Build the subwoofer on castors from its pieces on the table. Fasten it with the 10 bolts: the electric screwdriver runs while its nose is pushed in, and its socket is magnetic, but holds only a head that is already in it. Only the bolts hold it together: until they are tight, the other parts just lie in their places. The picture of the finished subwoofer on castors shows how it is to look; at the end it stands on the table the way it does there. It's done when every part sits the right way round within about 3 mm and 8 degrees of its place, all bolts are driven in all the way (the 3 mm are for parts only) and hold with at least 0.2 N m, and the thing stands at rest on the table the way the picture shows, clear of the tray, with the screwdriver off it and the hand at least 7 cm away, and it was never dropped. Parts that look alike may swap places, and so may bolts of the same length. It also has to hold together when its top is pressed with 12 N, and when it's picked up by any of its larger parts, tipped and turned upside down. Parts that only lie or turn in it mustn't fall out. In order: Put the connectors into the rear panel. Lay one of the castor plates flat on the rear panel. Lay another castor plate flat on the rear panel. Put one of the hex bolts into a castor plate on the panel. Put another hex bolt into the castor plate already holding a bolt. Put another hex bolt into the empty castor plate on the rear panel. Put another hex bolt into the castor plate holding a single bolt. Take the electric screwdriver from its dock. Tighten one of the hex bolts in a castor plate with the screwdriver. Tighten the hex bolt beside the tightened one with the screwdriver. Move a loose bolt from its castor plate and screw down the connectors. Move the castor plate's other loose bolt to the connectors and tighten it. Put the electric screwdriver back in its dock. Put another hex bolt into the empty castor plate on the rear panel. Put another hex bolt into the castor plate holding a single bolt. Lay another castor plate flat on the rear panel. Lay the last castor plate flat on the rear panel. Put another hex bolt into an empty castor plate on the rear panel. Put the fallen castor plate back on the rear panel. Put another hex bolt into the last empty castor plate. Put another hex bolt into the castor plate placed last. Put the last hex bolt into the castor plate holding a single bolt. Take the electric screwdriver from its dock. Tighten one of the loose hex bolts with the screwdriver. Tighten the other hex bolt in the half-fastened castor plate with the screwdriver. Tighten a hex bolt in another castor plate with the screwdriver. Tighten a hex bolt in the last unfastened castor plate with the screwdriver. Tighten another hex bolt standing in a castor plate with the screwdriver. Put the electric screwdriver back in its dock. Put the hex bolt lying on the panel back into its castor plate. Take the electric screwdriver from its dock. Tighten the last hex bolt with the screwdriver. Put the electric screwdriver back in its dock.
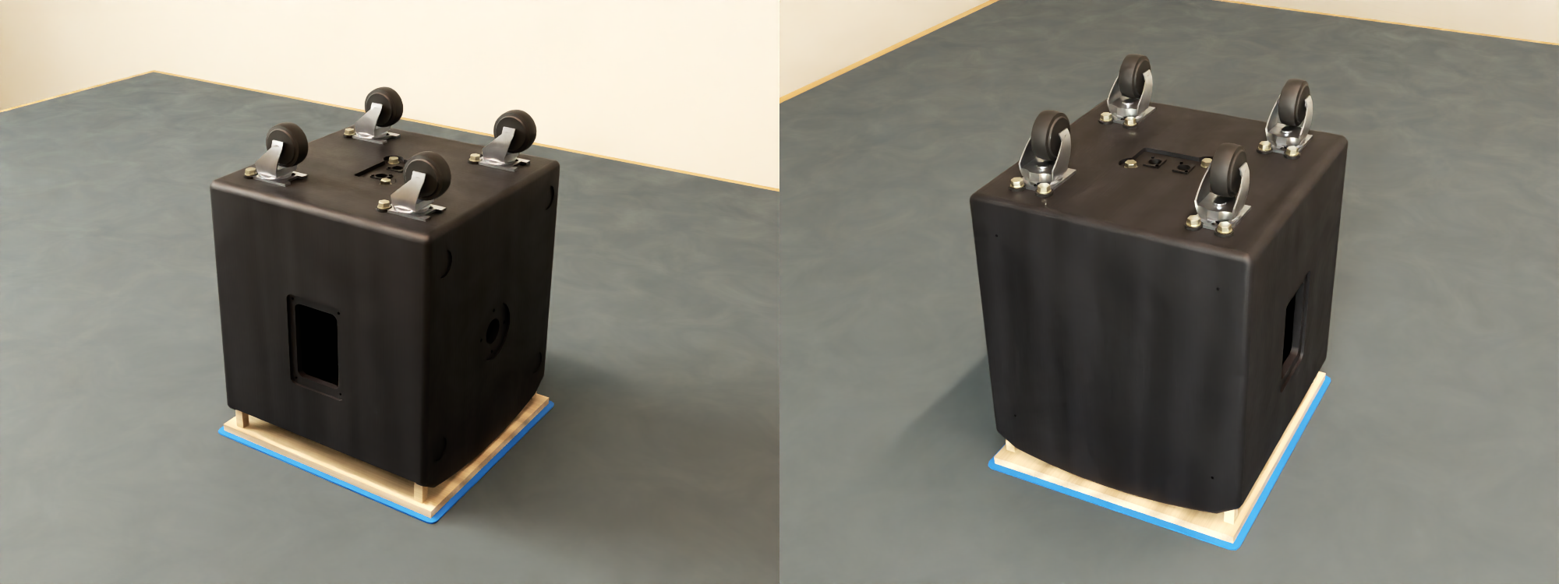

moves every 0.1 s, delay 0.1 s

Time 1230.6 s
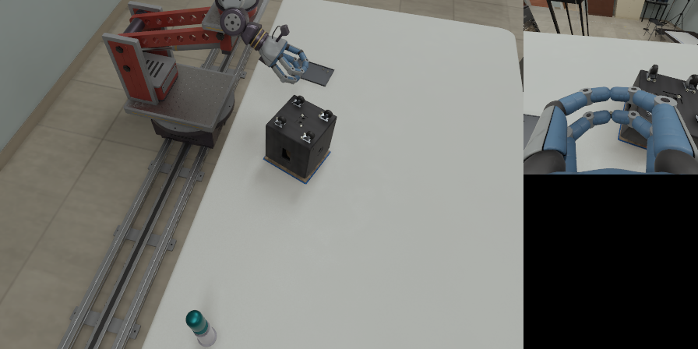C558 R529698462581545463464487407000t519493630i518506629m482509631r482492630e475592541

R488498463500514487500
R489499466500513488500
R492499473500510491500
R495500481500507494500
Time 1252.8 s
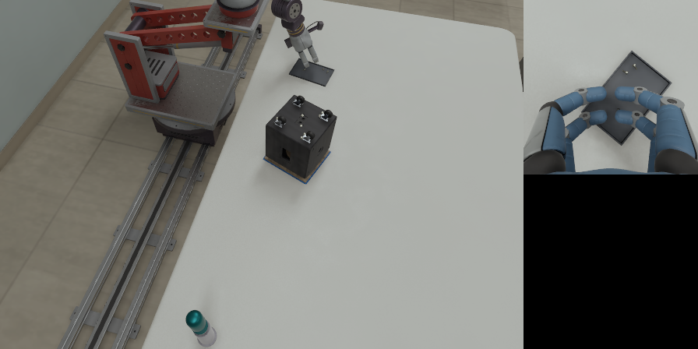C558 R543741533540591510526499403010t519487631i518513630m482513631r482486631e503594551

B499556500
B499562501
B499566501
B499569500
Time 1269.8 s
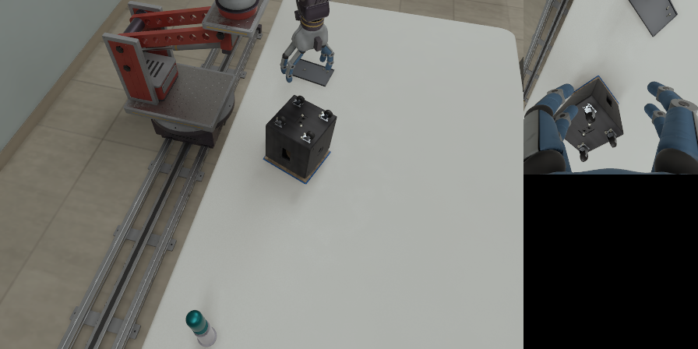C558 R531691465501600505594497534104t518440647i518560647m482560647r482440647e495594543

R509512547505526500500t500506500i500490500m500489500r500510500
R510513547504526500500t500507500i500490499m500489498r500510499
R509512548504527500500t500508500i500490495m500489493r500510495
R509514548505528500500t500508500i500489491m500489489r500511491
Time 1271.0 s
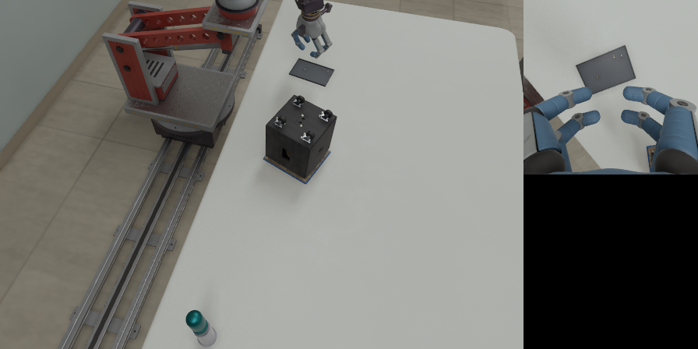C558 R541719516513598513567501426037t518470631i518522631m482521631r482478631e498586559

R504541521503525500500t500506500i500494500m500495500r500505500
R502540518503522500500t500506500i500496500m500496500r500505500
R501536515502518500500t500508500
R500528509501511500500t500510500m500498500
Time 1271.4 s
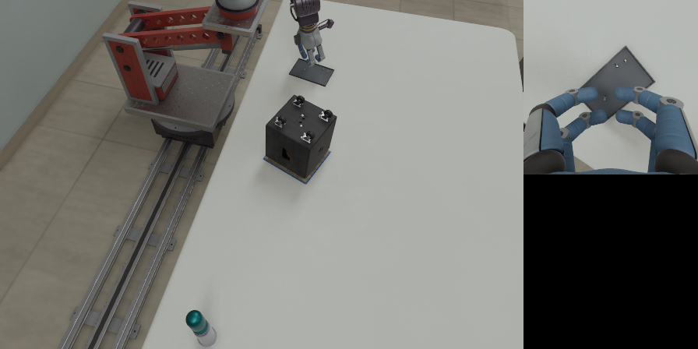C558 R542736525518597513538505408020t518477631i518513631m482513631r482487631e505591553

R501520505501505500500t500506500
R500513502t500505500
R500509501500501500500t500501498i500497498m500497498r500503498
R500504501t500503497i500493496m500494496r500506496
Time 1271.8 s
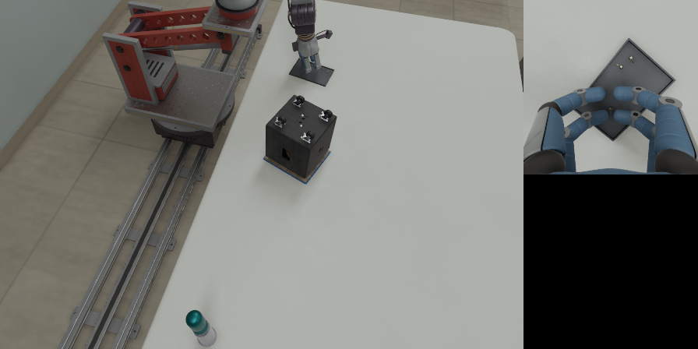C558 R543746527519597513528507404010t518486631i518512631m482512631r482489631e510596547

Rt500502500i500500499m500501500r500499500
R500500500t500501501i500502501m500502501
hold
hold
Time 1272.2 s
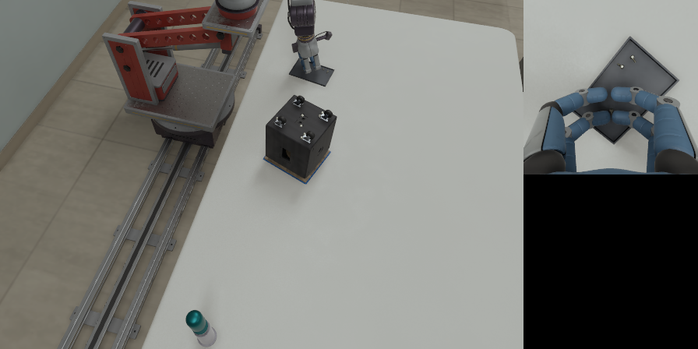C558 R543747528519597512527507404005t518489630i518509629m482510630r482490630e510597546

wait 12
R500501500
R500503500500500499500
R501505500
R501505500
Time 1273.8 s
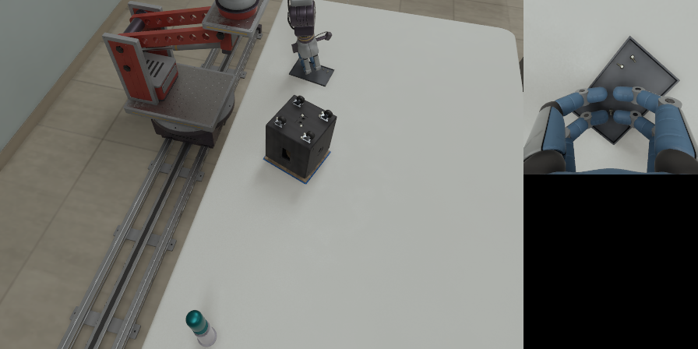C558 R543747528520597512527507404007t518488630i518511630m482511630r482488630e510597546

R501505500
R500504500
R500503500
hold
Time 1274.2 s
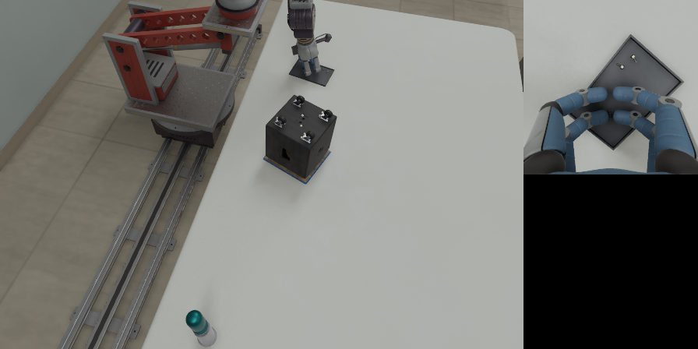C558 R543749528520597512527506404007t518488630i518511630m482511630r482488630e512599544

R500501501
hold
hold
hold
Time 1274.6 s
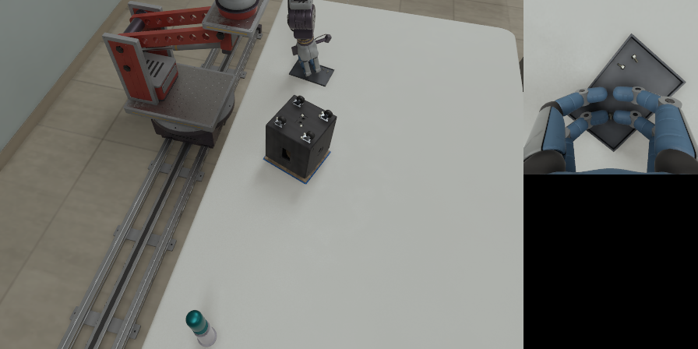C558 R543750528520597512527506404007t518488630i518511630m482511630r482488630e512599544

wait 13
R500500499
R500500499500501501500
R500500499500502501500
hold
R500500500500501500500
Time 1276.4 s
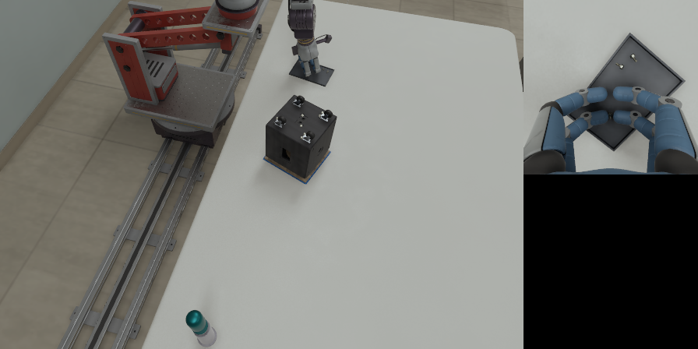C558 R543750528520597512525507404007t518488630i518511630m482511630r482488630e512599544

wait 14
Rt500502500i500499500m500499500r500501500
Rt500505500i500496500m500496500r500505500
hold
Rt500504500i500495500m500496500r500505500
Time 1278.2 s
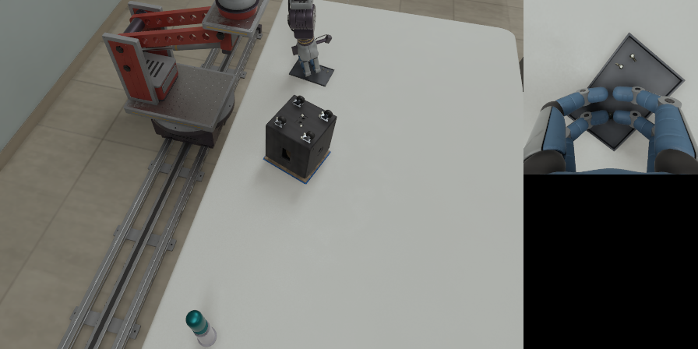C558 R543750528520597512525507403004t518490630i518510630m482510630r482489631e512599544

Ri500498500m500499500r500501500
Rt500500499i500499499m500498499r500502498
Rt500499499
hold
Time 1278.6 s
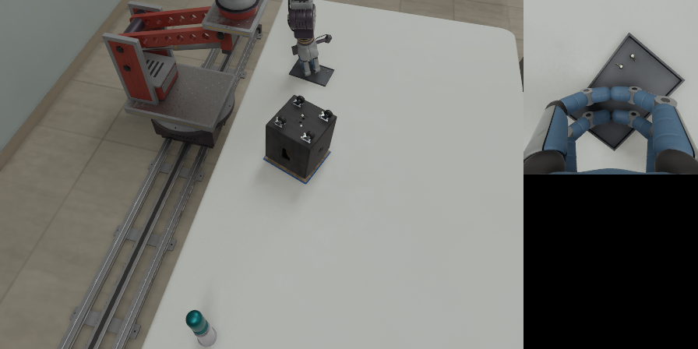C558 R543750528520597512525507403000t518493631i518507631m482509631r482491631e512599544

hold
hold
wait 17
R500498500t500502499i500498499m500496498r500504498
R500495500i500497498r500505498
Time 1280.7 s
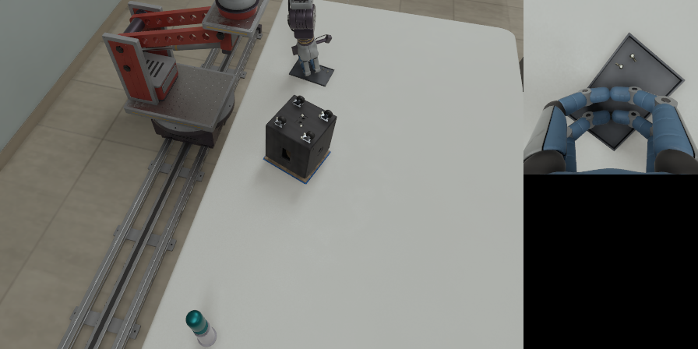C558 R543750528520597512525507403000t518492630i518507630m482509631r482491630e512599544

R500490499m500495497
R500484497500501499500
R499478493499502497500
R497473488498504494500
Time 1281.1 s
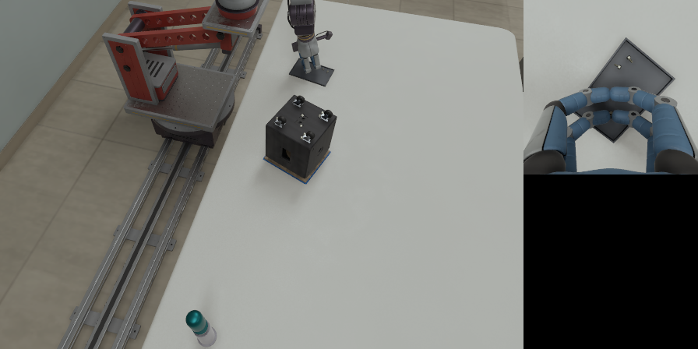C558 R543745527521597511524506403000t518493629i518506629m482509631r482491631e510596547

R496470483498507492500
R495469478498508490500
R495468476497509488500
R495466476496509487500
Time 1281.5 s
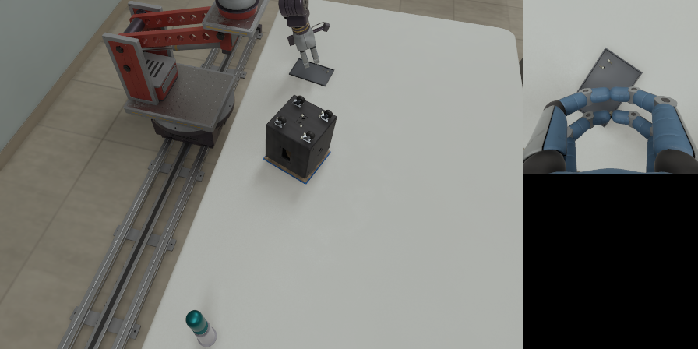C558 R542732519534594506515501401000t518493629i518506629m482509631r482491631e500590552

R495465475496510487500
R493464474497510487500
R492467472497510487500
R491473471497509487500
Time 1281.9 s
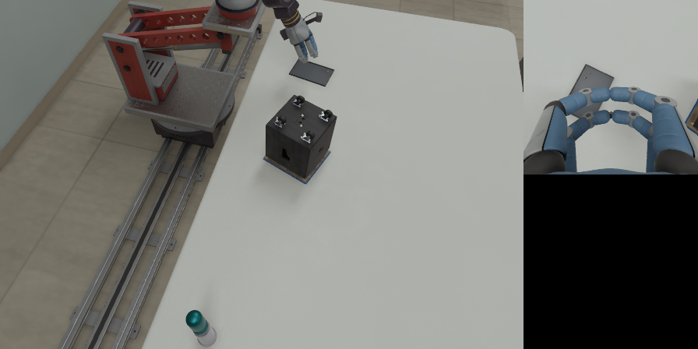C558 R540717508551586496500495400000t518493629i518506629m482509631r482491631e489585559

R491480467497509488500
R490483462496510487500
R490486460496510487500
R489487462496509488500
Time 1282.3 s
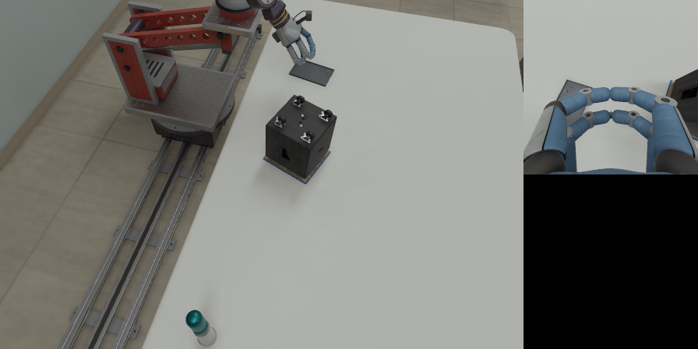C558 R536708493564575484485491401000t518493629i518506629m482509631r482491631e483584558

R489487463496509488500
R488487462496510487500
R488488460497511487500
R489488460497510487500
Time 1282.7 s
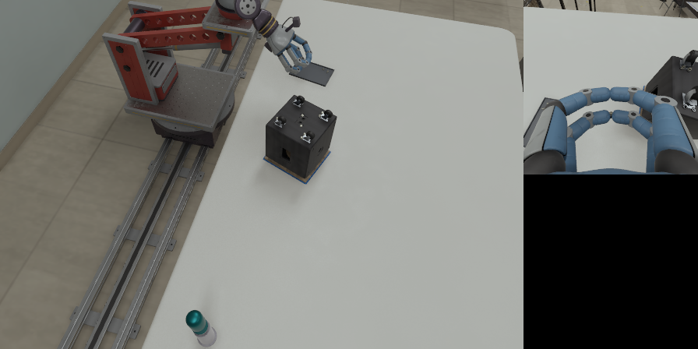C558 R532702477574561471471491405000t518493629i518506629m482509631r482491631e479587551

R489490462496510487500
R489492464496510487500
R488495465496510487500
R487496463496510487500
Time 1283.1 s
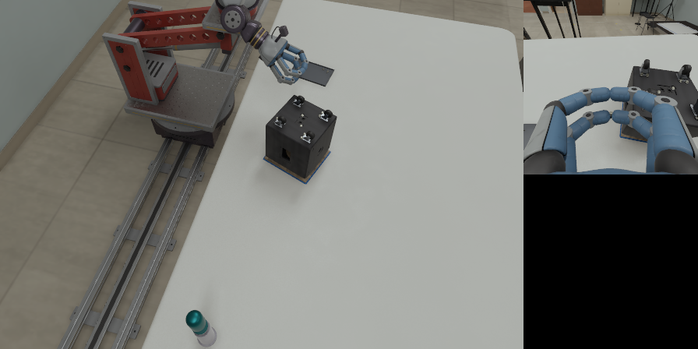C558 R528698461579546458456494410000t518493629i518506629m482509631r482491631e476591542

R489498465496509488500
R492499470497508490500
R495500477498506492500
R497500484498504494500
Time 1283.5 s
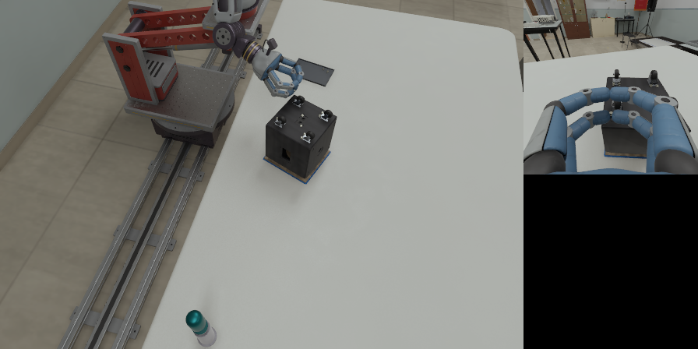C558 R524696447579531447445498417000t518493629i518506629m482509631r482491631e473598533

R498501490499503497500
R499501496
hold
hold
hold
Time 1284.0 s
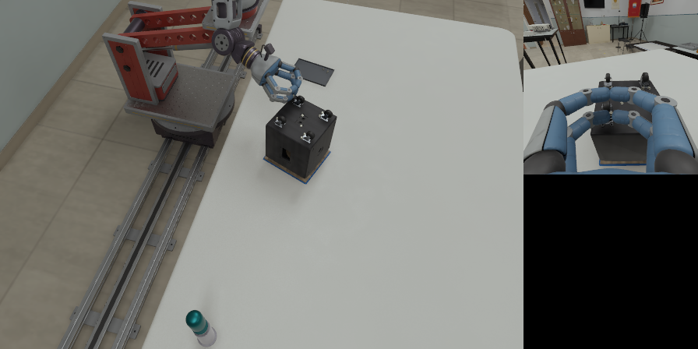C558 R523697443578528444442499418000t518493629i518506629m482509631r482491631e473600530

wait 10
R500501500i500499500m500496498r500504498
R500504500m500497498
R500507500t500501500r500503498
R500509500t501500500
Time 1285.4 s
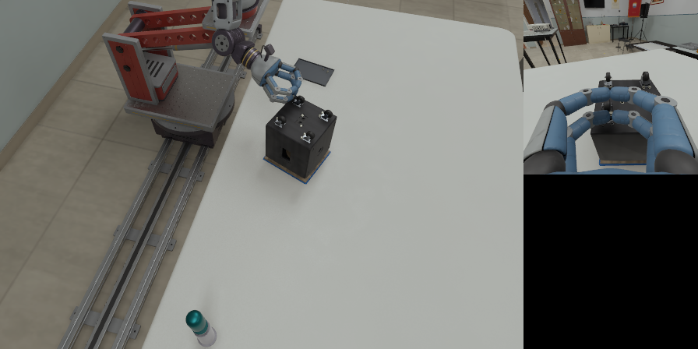C558 R523698443578528444442499418000t518493629i518507630m482509631r482491631e473601529

R500508500t500499500i500499500m500498499
R500506499t500499500r500503499
R500503499t499500500i500500499
R500501500t500501500r500502499
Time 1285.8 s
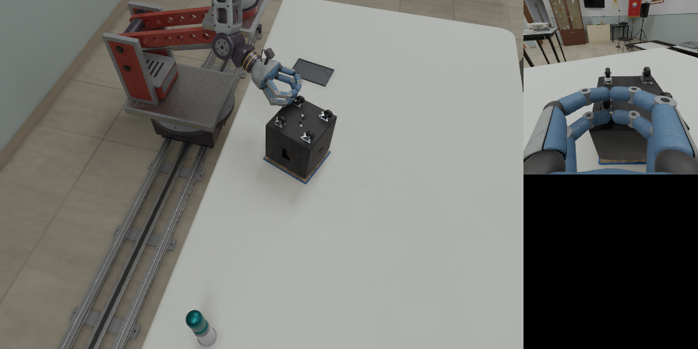C558 R523701443578528444442499418000t518492630i518506630m482509631r482491631e473602527

hold
hold
Ri500499500
hold
hold
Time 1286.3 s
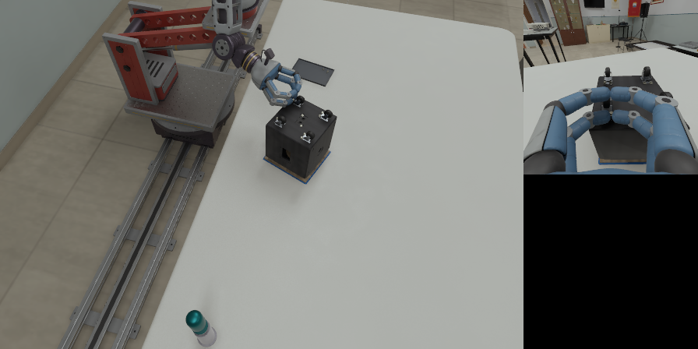C558 R523701443578528444442499418000t519493630i518507630m482509631r482491631e473603527

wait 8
R499501500
R499502500
R500503499
hold
R501501499
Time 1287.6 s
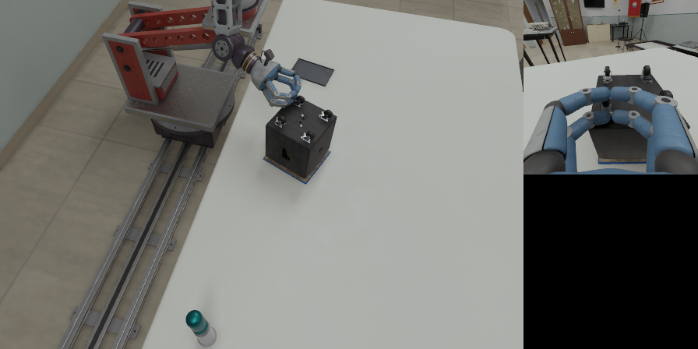C558 R523701443578528444442499418000t519493630i518507630m482509631r482491631e473603526

hold
hold
hold
Rr500502499
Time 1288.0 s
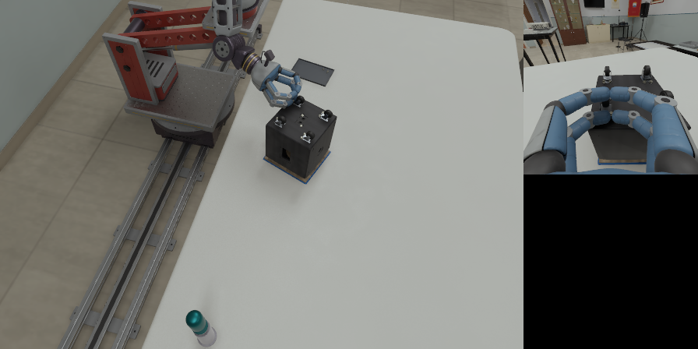C558 R523702443578528444442499418000t519493630i518506629m482509631r482492630e473603526

hold
hold
hold
hold
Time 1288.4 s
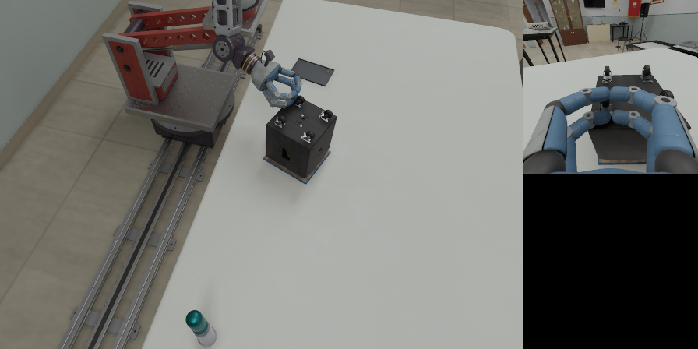C558 R523702443578528444442499418000t519493630i518506629m482509631r482492630e473603526

hold
hold
hold
R500501500
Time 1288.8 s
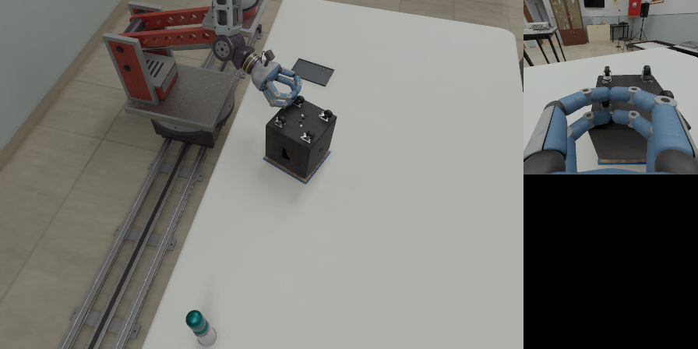C558 R523702443578528444442499418000t519493630i518506629m482509631r482492630e473603526

hold
hold
Rr500502499
hold
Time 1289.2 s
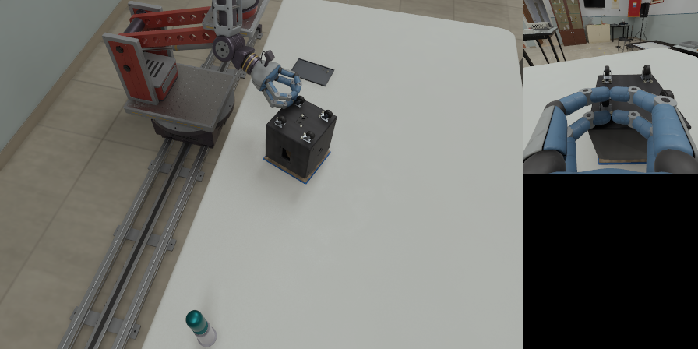C558 R523702443578528444442499418000t519493630i518506629m482509631r482492630e473603526

hold
hold
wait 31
R500499500
R500498500
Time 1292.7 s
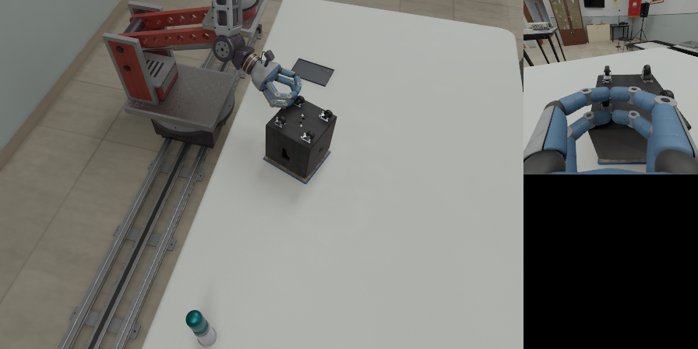C558 R523702443578528444442499418000t519493630i518506629m482509631r482492630e473603526

hold
R500499500
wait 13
R500501501
R500502501
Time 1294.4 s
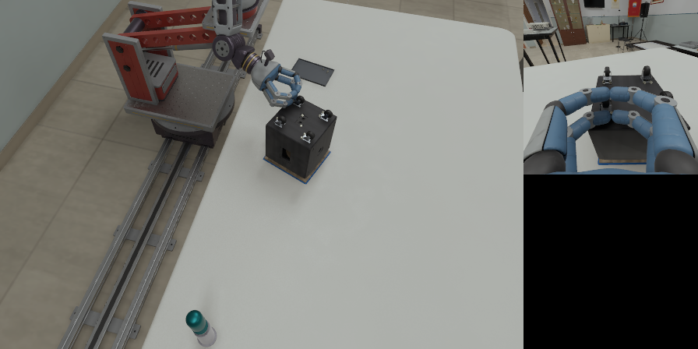C558 R523701443578528444442499418000t519493630i518506629m482509631r482492630e473603526

R500503501
R501502500
R501501500
Rm500498499
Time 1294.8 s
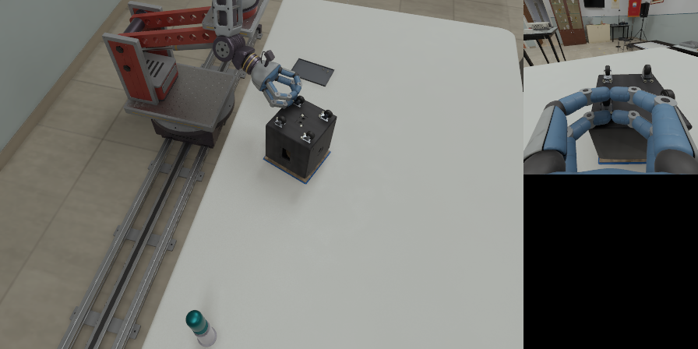C558 R523702443578528444442499418000t519493630i518506629m482509630r482492630e473603526

hold
hold
hold
hold
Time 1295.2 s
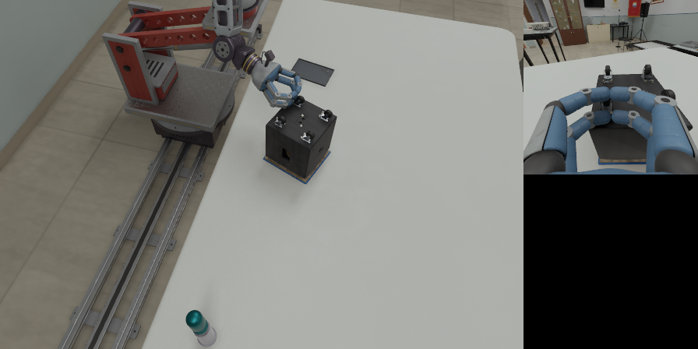C558 R523702443578528444442499418000t519493630i518506629m482508630r482492630e473603526

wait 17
R500501500
hold
hold
hold
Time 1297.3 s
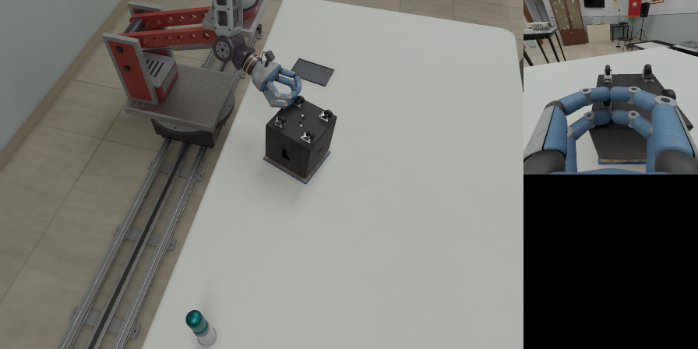C558 R523702443578528444442499418000t519493630i518506629m482508630r482492630e473604526

hold
hold
hold
hold
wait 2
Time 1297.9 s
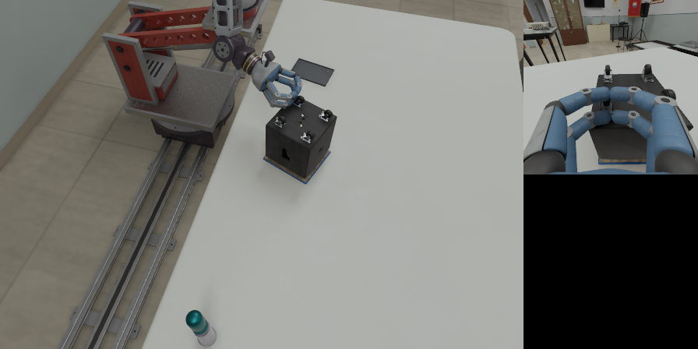C558 R523702443578528444442499418000t519493630i518506629m482508630r482492630e473604526

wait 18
R499500500
hold
hold
hold
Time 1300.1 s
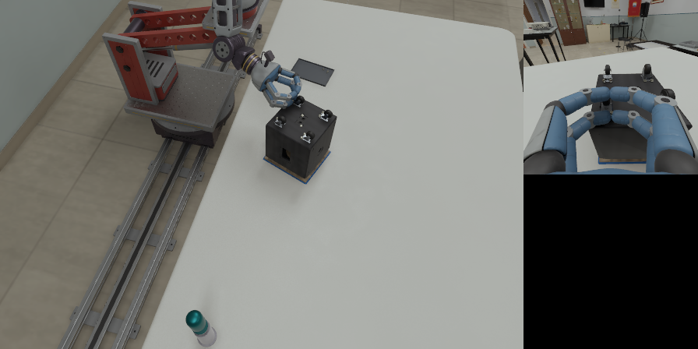C558 R523702443578528444442499418000t519493630i518506629m482508630r482492630e473603526

Rt500498500i500502501m500501500r500499500
Rt500497500i500504501m500502500r500497500
Rm500503500
Rt500498501i500503501
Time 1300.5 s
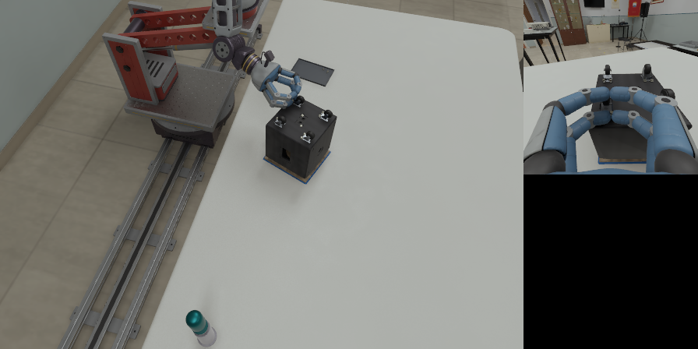C558 R523702443578528444442499418000t519491630i518508630m482509630r482492630e473604526

hold
Ri500501500
hold
hold
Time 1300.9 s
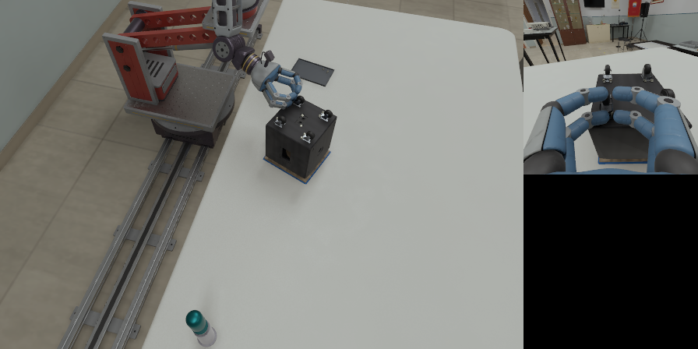C558 R523702443578528444442499418005t519489631i518510631m482511630r482490630e473604526

hold
hold
hold
hold
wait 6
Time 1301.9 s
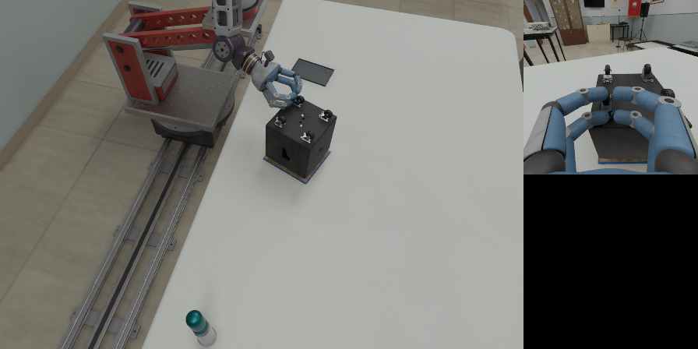C558 R523702443578528444442499418006t519489631i518511631m482511630r482490630e473604526

hold
hold
hold
hold
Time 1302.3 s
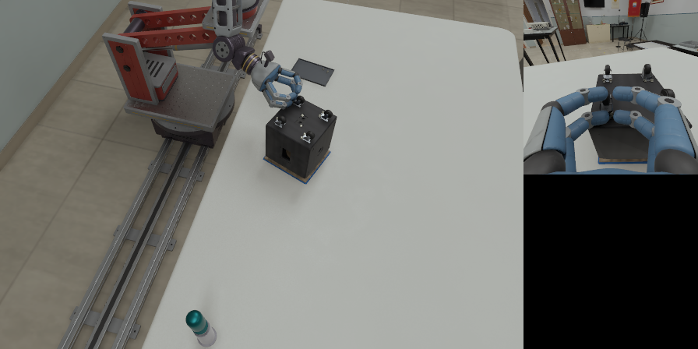C558 R523702443578528444442499418006t519489631i518511631m482511630r482490630e473604526

hold
hold
hold
hold
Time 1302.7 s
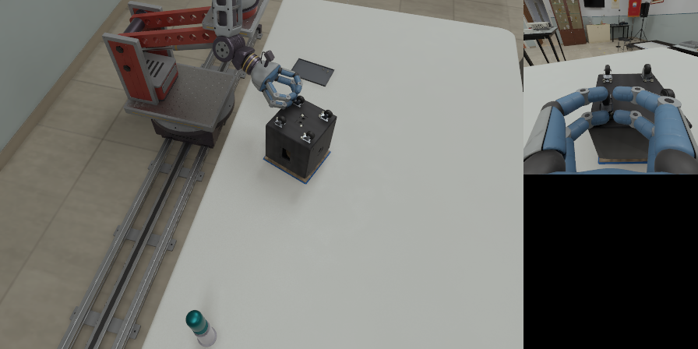C558 R523702443578528444442499418006t519489631i518511631m482511630r482490630e473604526

hold
hold
hold
hold
